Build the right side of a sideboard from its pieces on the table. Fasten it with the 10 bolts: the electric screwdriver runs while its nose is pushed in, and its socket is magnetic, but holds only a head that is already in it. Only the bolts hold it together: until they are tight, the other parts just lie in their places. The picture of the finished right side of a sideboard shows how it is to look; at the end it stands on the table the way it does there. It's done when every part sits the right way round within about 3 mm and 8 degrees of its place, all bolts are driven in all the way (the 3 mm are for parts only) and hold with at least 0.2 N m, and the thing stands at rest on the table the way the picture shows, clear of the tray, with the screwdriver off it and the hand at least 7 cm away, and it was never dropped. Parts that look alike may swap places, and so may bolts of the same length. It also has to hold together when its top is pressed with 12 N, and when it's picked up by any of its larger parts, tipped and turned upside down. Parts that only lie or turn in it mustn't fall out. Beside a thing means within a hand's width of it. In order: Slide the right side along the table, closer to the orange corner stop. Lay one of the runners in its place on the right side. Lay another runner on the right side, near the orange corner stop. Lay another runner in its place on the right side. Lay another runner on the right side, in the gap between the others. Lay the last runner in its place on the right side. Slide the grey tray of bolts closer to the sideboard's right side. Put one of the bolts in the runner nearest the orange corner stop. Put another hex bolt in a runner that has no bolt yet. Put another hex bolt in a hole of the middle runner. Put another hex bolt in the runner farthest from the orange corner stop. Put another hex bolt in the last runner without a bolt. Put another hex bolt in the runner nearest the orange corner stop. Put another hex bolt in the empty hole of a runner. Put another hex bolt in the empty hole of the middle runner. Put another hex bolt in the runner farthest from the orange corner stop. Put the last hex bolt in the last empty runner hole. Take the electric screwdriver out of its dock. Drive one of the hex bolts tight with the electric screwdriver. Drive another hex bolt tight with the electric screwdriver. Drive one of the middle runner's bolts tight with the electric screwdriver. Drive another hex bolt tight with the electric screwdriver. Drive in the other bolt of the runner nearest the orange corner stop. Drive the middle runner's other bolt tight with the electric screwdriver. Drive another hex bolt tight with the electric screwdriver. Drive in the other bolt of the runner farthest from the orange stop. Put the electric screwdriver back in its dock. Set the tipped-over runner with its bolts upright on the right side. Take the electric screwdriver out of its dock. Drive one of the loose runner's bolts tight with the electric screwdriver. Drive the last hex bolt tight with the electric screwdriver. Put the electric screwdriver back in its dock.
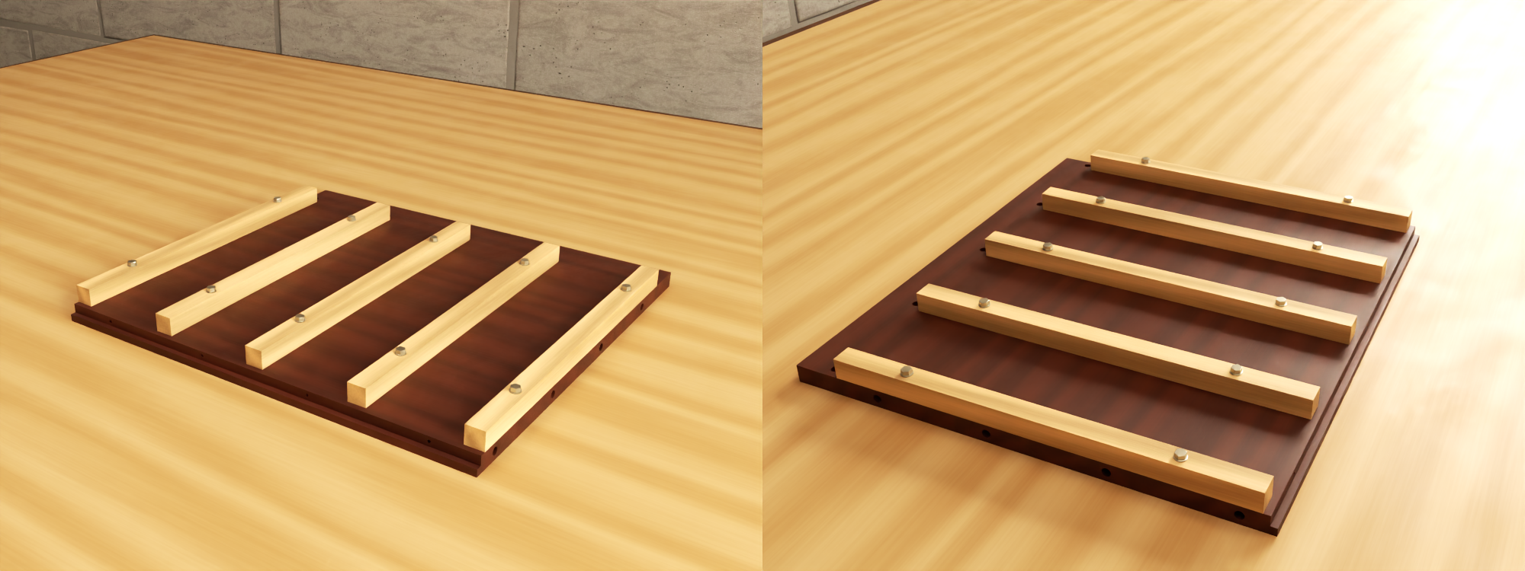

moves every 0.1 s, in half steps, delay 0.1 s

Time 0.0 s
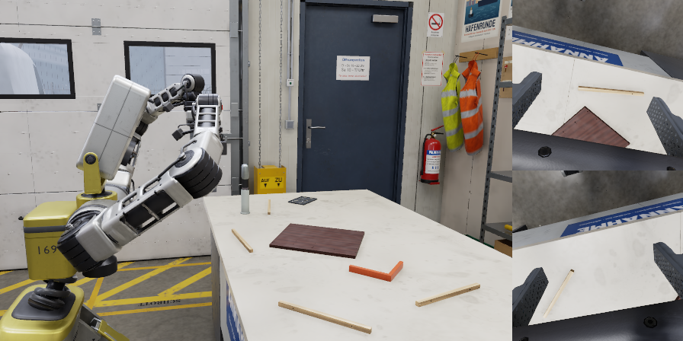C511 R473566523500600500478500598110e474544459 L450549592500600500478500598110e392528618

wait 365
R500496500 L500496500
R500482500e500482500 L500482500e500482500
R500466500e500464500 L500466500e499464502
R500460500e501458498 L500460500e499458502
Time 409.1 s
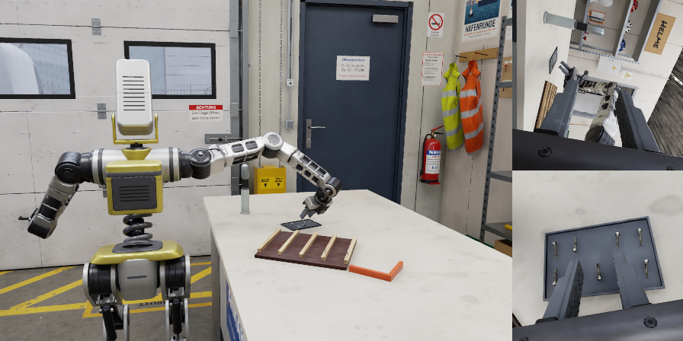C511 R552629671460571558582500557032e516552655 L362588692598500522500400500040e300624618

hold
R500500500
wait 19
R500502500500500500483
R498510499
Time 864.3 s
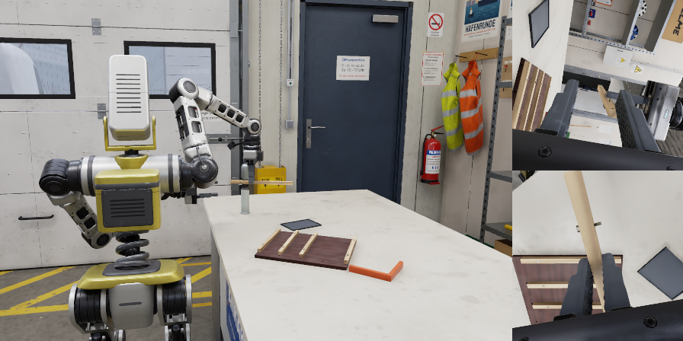C511 R497587642500600499511501599012e439502612 L462596655598500521500400500040e359626600

R489534568503468500500
R489530561500472500500
R493522546500478500500
R497516529502486501500
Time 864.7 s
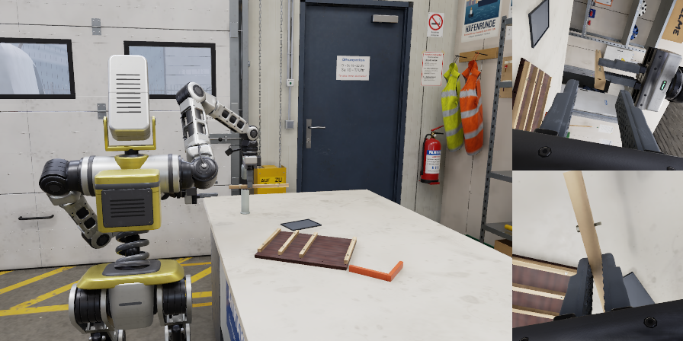C511 R494596659500600499484501599012e444505620 L462596655598500521500400500040e359626600

R499508514502494501500
hold
hold
hold
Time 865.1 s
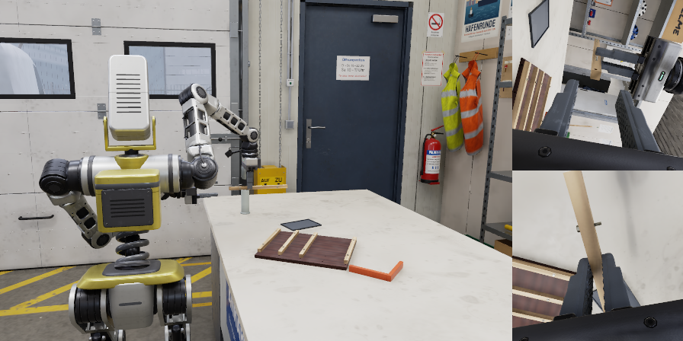C511 R494597662500600500479500598012e446506622 L462596655598500520500400500040e359626600

hold
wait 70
L504500501
L512500502
L525500505501500498500
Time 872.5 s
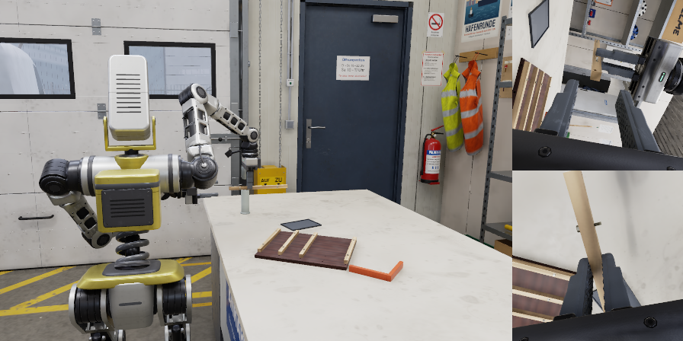C511 R494597662500600500480500598012e446506622 L463596655598500520500400500040e360626600

L536502509501500498497
L545502511500500500507e521478522
L548502511500500500490e516470531
L542502511500500497495e514470530
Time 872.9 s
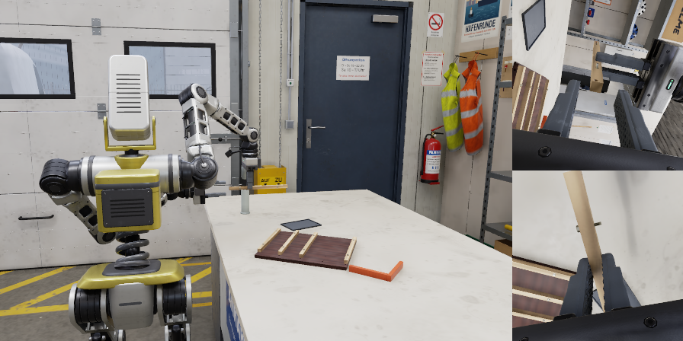C511 R494597662500600500480500598012e446506622 L472596657598499520499400500034e364623603

L535500511e510474526
L525500507e505478522
L514500501
L507500501
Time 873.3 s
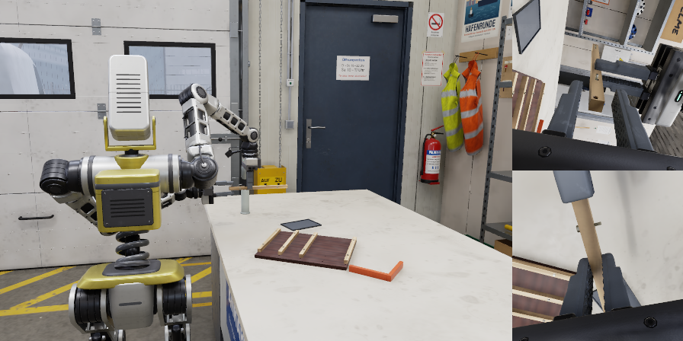C511 R494597662500600500480500598012e446506622 L479596659598498520498400500032e367617609

hold
hold
L500500500500500500468
hold
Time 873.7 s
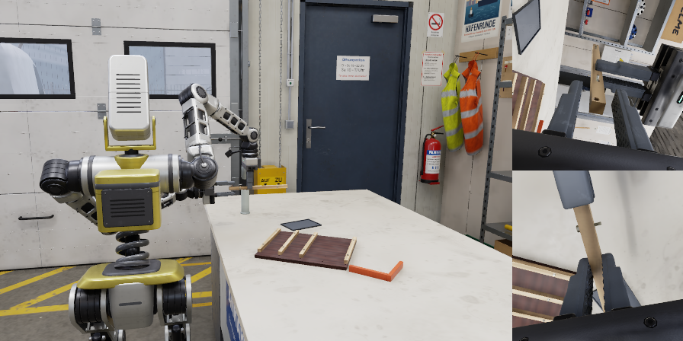C511 R494597662500600500480500598012e446506622 L479596659598498520498400500031e367617609

hold
hold
L498498499500500500500
hold
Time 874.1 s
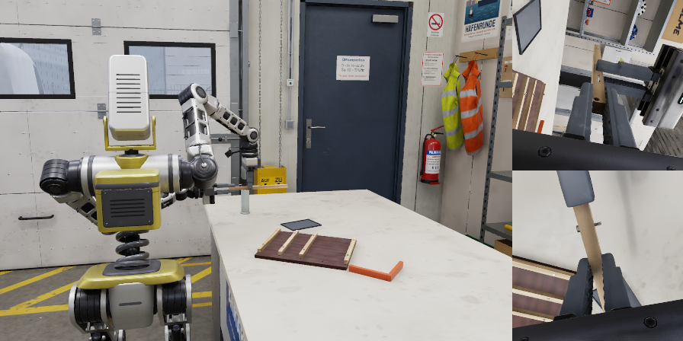C511 R494597662500600500480500598012e445506622 L479596659598499520499400500011e367616609

hold
hold
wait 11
R500500500500498500528
hold
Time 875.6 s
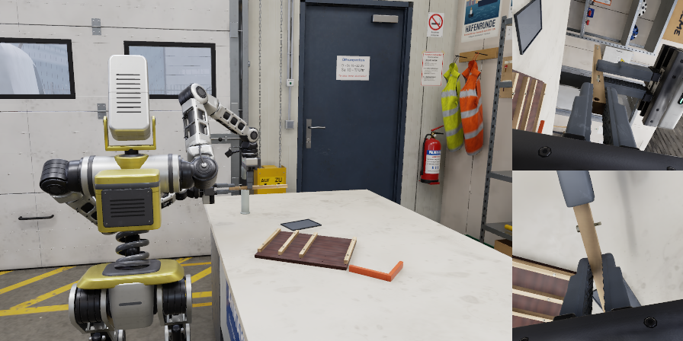C511 R494597662500600500479500598017e445506622 L479596659598499520499400500011e367616609

R500500500500500500500
hold
L500500500496500499500e495494506
R499498502 L500500500462500493500e489488514
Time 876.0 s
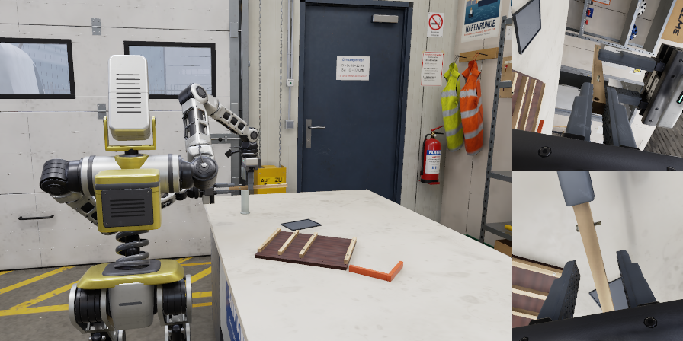C511 R494597662500600500479500598040e445506622 L479596659598499520498400501011e367616609

R499498502 L500502500423502484500
R499498502 L500500500404502479500e500502500
L501500498401500479500e497498503
L500500500401500479500
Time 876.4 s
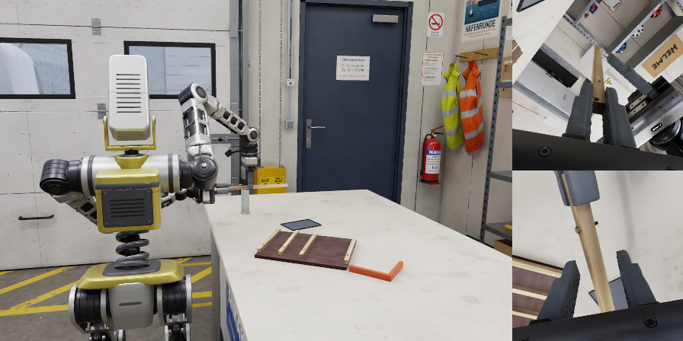C511 R494597662500600500479500598040e445506622 L479596659598498520489413547011e366616611

L500500500401502479500e500500500
L500500500400502478500e497498503
L500500500405502480500
L500500500439500486500
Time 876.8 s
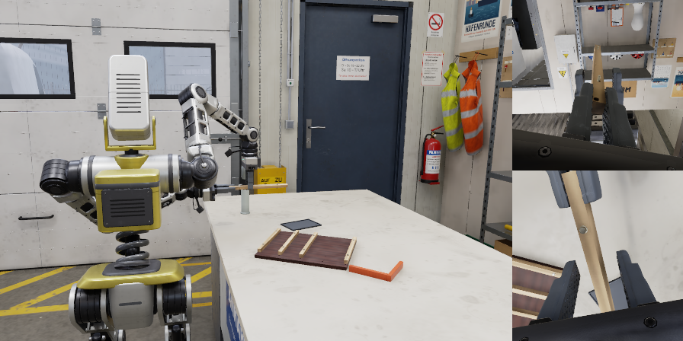C511 R494597662500600500479500598040e445506622 L479596659598499520480481596011e366615611

L500500500478500495500
hold
L500498500500500500500
hold
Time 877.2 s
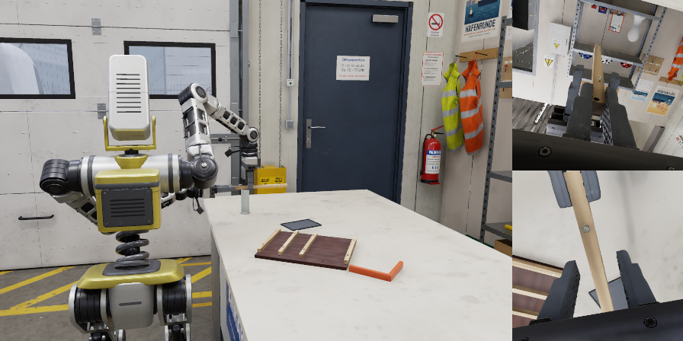C511 R494597662500600500479500598040e445506622 L479596659598499520480500598011e367616610

R500500500500500500460
hold
hold
hold
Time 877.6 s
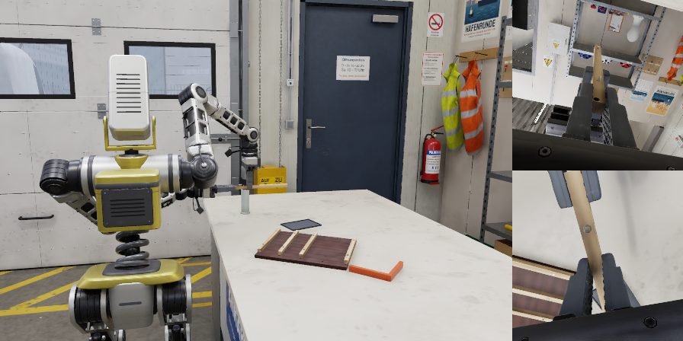C511 R494597662500600500479500598012e445506622 L479596659598499520480500598011e367616610

L501500498500500500528
hold
hold
hold
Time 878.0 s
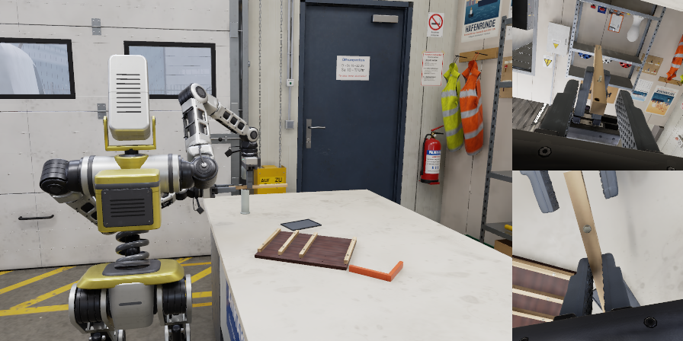C511 R494597662500600500479500598012e445506622 L479596659598499521479500598039e367616610

L496500499
L487500497
L473502496
L455502492
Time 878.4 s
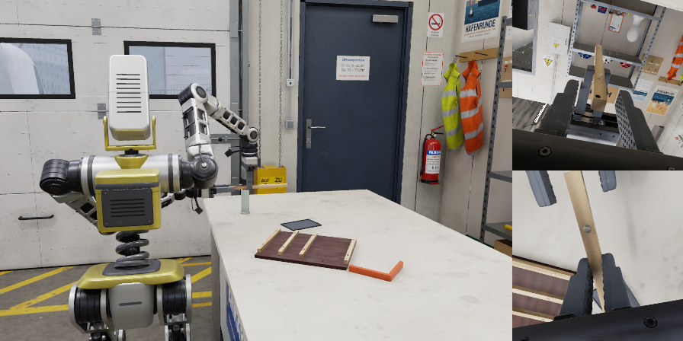C511 R494597662500600500479500598012e445506622 L477596658598499520480500598039e366617609

L446502490
L445500489
L450500488
L466500491
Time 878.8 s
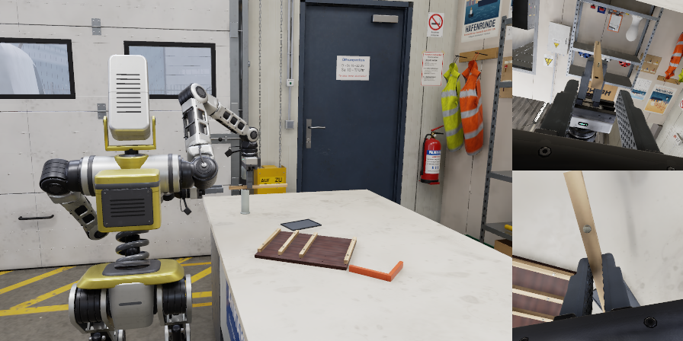C511 R494597662500600500479500598012e445506622 L466596656598499521479500598039e356621607

L481500495
hold
hold
L500500500
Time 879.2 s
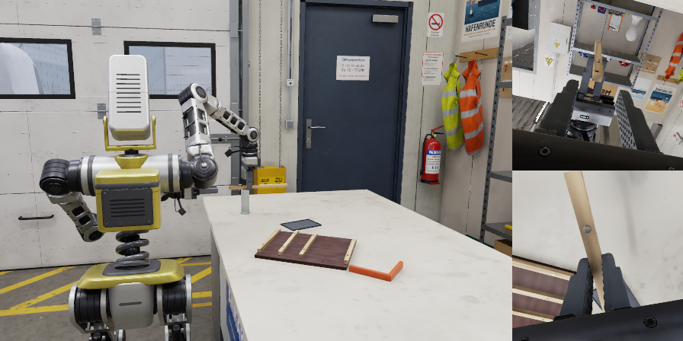C511 R494597662500600500479500598012e445506622 L462596655598499520480500598039e352622606

hold
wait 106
R504500498500502500500 L494498501
R509502495500506500500 L483498499
R516506490500514500500 L467496499
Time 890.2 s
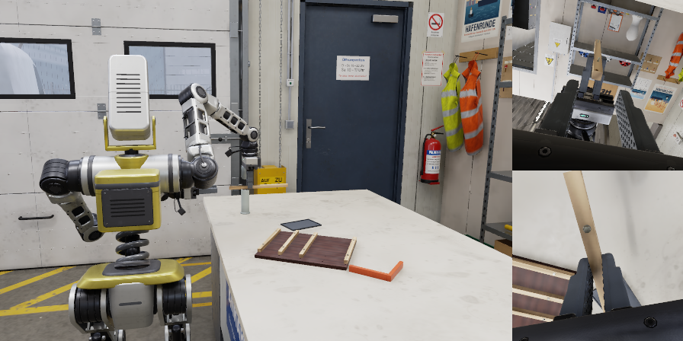C511 R494597662500600500480500598011e445506622 L461596655598499520480500598039e351622606

R525510485500522500500 L450496498
R535514479500526500500 L434494495
R543516476501532498500 L420492494
R544516474501536498500 L413492496
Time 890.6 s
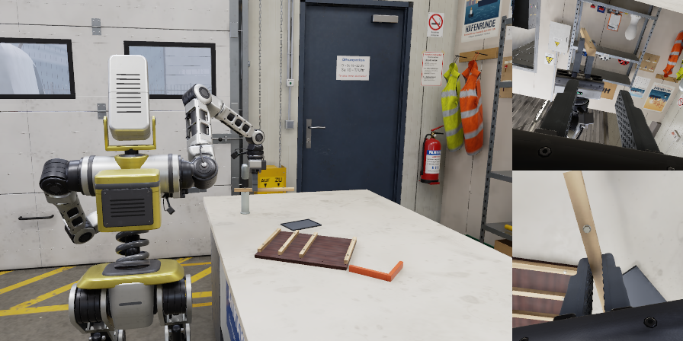C511 R501599658500600500498500600011e448506624 L448595654598499521479500598039e343623604

R545516473500536500500 L411492495
R547516474498536499500 L411492495
R547514474498536499500 L411490495
R544514474500536500500 L411490495
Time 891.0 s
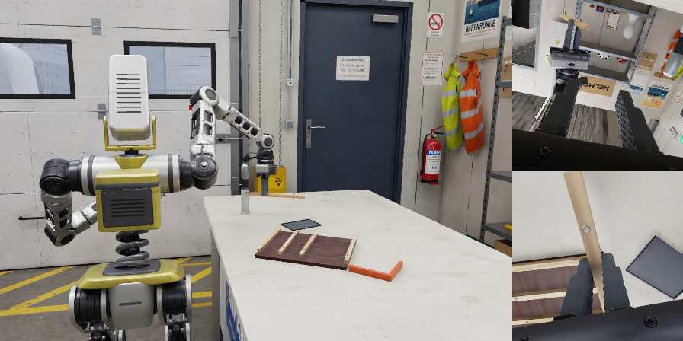C511 R511603652500600500526500597011e455508627 L428593653598499521479500598039e327623598

R544516474500536500500 L411492495
R545516473500536500500 L411492495
R545516473500536500500 L413492496
R547516474501536498500 L413492496
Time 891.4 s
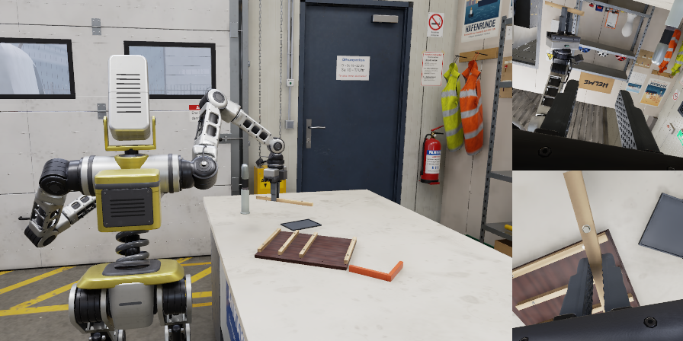C511 R520606646500600500549500587011e462511631 L411592652598499521479500598039e315622591

R546516475500534497500 L412490498
R544518474498534499500 L410492499
R544518474500536500500 L409492498
R547516474500536500500 L416492496
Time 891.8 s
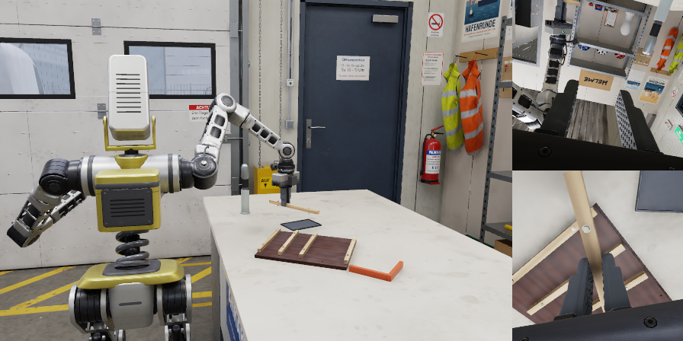C511 R531610640500600500573500568011e471514633 L388590652598499521479500598039e305619583

R547516474500536500500 L427492498
R545516473500536500500 L443496500e488496483
R545516473501536498500 L462496500
R545516473500536497500 L479496501
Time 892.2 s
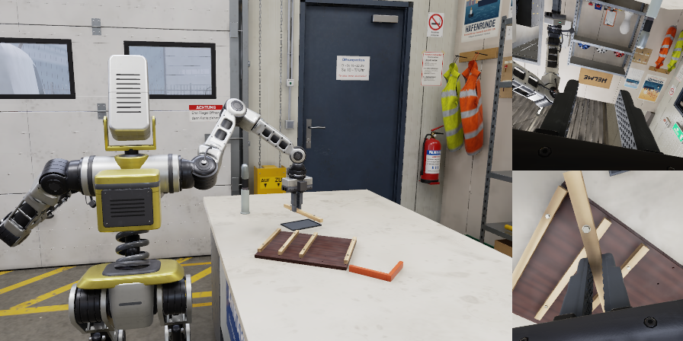C511 R542614634500600500589500545011e480519635 L374588651598499520480500598039e299616577

R545516473500536500500 L492500501
R545518473500536500500
R545518473500536500500
R547516474500536500500 L500500500
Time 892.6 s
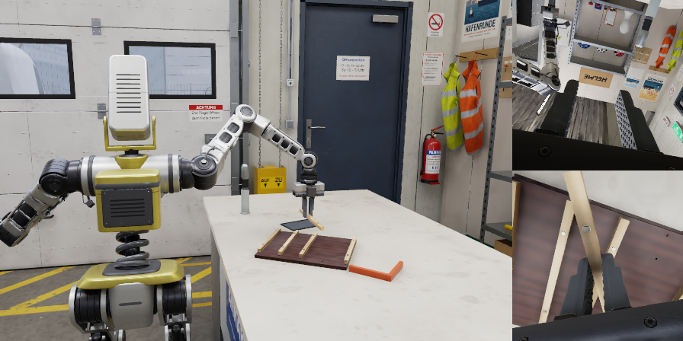C511 R550617628500600500598500522011e489525635 L372588651598499520480500598039e298616576

R546516475500534500500
R546518475498534499500
R547518474498536499500
R543516476500534500500
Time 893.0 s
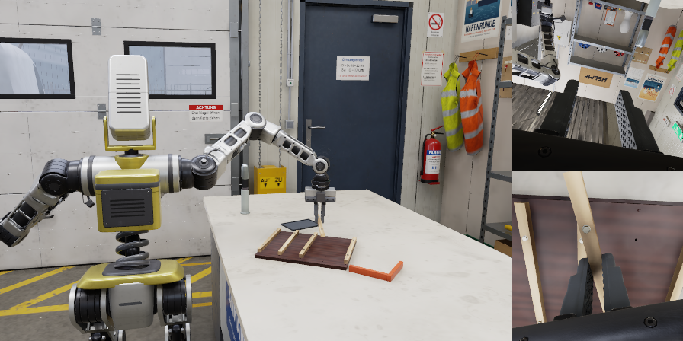C511 R562622622500600499600500491011e499532634 L372588651598499520480500598039e298616576

R536512478501530498500
R529508483501522498500
R520506488500514500500
R511506493500508500500
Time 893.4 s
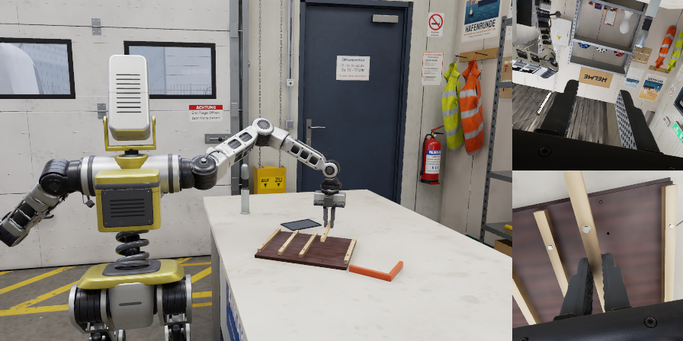C511 R570624617500600500596500471011e506537631 L372588651598499520480500598039e298616576

R504502498
hold
hold
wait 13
R501506496
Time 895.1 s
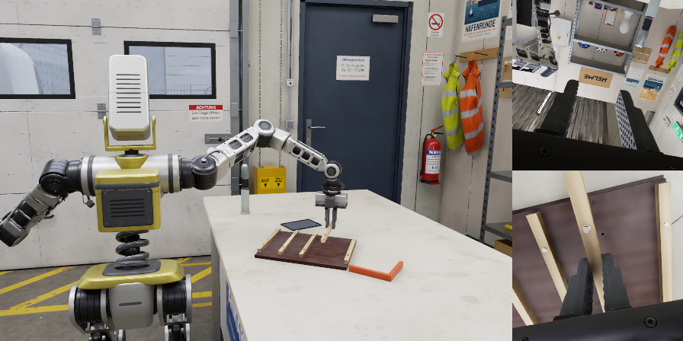C511 R571625617500600500595500469011e507538630 L372588651598499520480500598039e298616576

R499512492
R500522484500502500500
R500530477
R500536474
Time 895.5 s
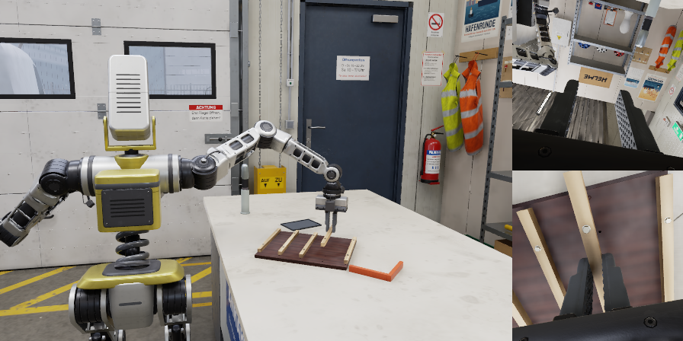C511 R571628614500600500595500468011e508539630 L372588651598499520480500598039e298616576

R499536476
R500530482
R500522490
R500514497
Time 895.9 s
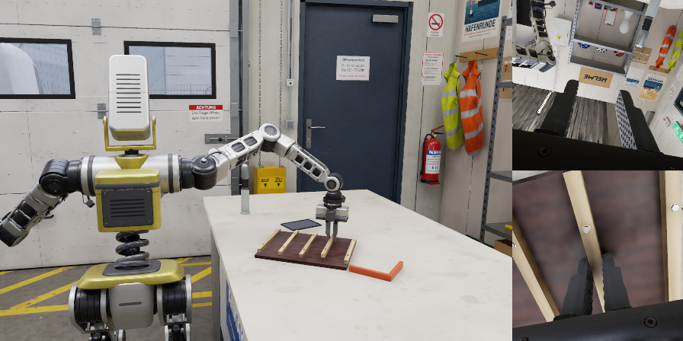C511 R571635609500600500595500468011e512542627 L372588651598499520480500598039e298616576

R500508500
R500506500
hold
R498504499
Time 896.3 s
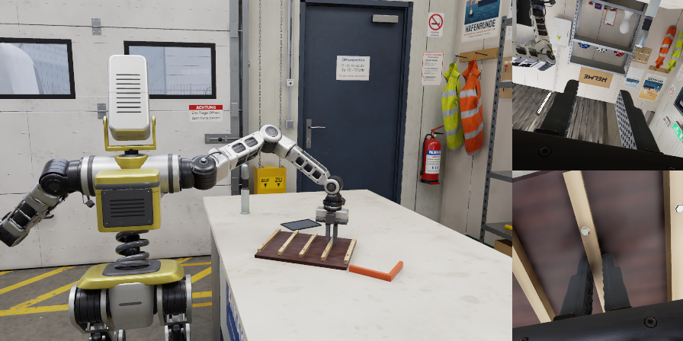C511 R571637609500600500595500468011e513543627 L372588651598499520480500598039e298616576

hold
hold
hold
hold
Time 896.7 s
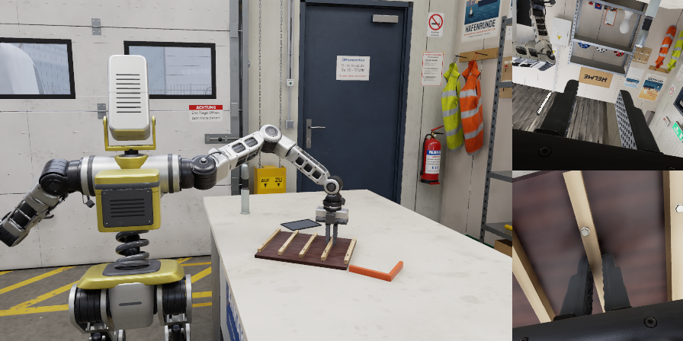C511 R571637609500600500595500468011e513543627 L372588651598499520480500598039e298616576

hold
hold
hold
hold
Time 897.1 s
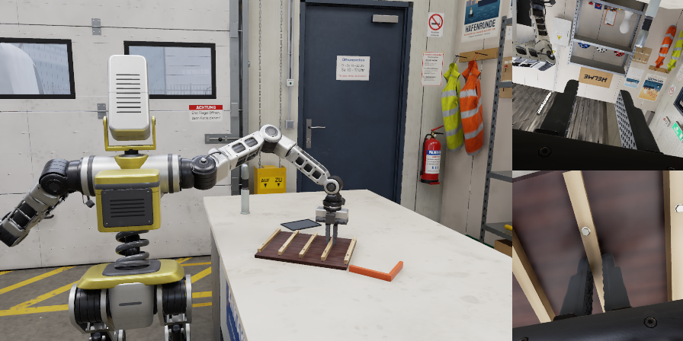C511 R571637609500600500595500468011e513543627 L372588651598499520480500598039e298616576

hold
R501504498
hold
hold
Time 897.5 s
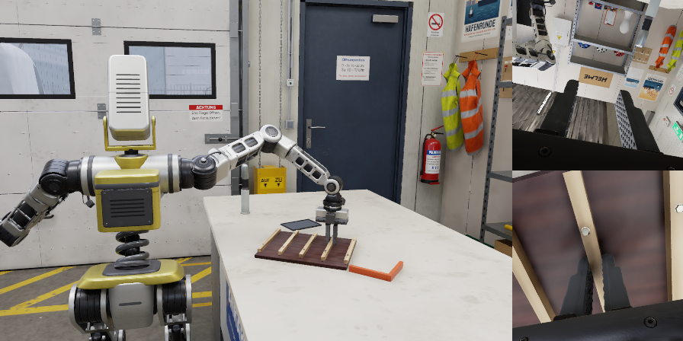C511 R571637609500600500595500468011e513543627 L372588651598499520480500598039e298616576

hold
hold
hold
hold
